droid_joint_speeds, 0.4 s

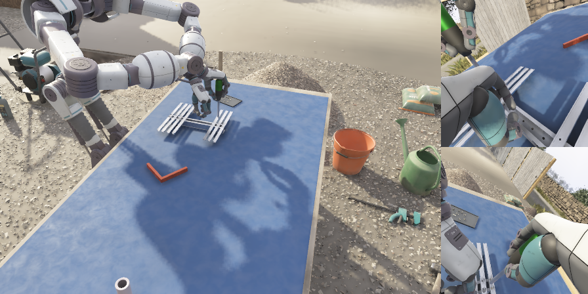R joints 96 43 -85 97 74 -39 3, 783 -42 210, 13 11 -98, 59 79 17, 17, tips 25 40 153, 33 75 154, 9 80 155. L joints 94 38 -104 105 33 -37 68, 686 -25 58, 1 -20 -98, -86 49 -11, 0, tips 24 -45 133, 27 -72 136, 9 -54 93. Torso joints 495. Base. Camera 1220 -1434 968, -23 77 -59, 95 30 2

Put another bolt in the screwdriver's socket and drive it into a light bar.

[-0.01, 0.00, 0.00, -0.03, 0.09, 0.01, -0.12, 0.99, 0.000, 0.000, 0.000, 0.000, 0.000, 0.000, 0.000, 0.000, 0.000, -0.04, -0.02, 0.01, -0.04, -0.01, 0.03, 0.00, 1.00, 0.000, 0.000, 0.000, 0.000, 0.000, 0.000, 0.000, 0.000, 0.000, 0.000, 0.000, 0.000, 0.000]
